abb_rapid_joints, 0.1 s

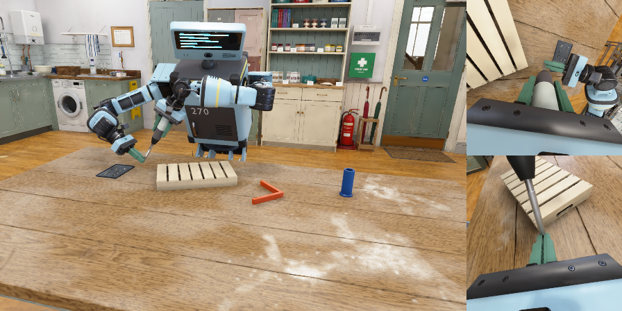R joints 82 56 -62 100 115 -60 114, 499 -178 63, -1 79 -61, 100 2 0, 2. L joints 121 15 -84 92 98 -66 77, 500 -88 192, 0 -52 -86, 1 -86 52, 35. Torso joints 359. Base. Camera 1623 489 491, -93 -22 -31, -24 97 2
T_ROB_R: MoveAbsJ [81.7,55.8,-61.5,99.6,114.8,-60.0,114.3], vmax, fine, tool0;
T_ROB_R: g_MoveTo 1.8;
T_ROB_L: MoveAbsJ [121.0,15.0,-83.7,92.0,97.6,-66.2,76.6], vmax, fine, tool0;
T_ROB_L: g_MoveTo 35.3;
Set_torso [358.8];
Set_base [0.0,0.0,0.0];

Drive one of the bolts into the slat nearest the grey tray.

T_ROB_R: MoveAbsJ [81.7,55.8,-61.6,99.6,114.7,-60.0,114.3], vmax, fine, tool0;
T_ROB_R: g_MoveTo 0.4;
T_ROB_L: MoveAbsJ [121.3,14.9,-83.7,92.0,97.5,-66.5,76.8], vmax, fine, tool0;
T_ROB_L: g_MoveTo 25.4;
Set_base [0.1,0.1,0.0];
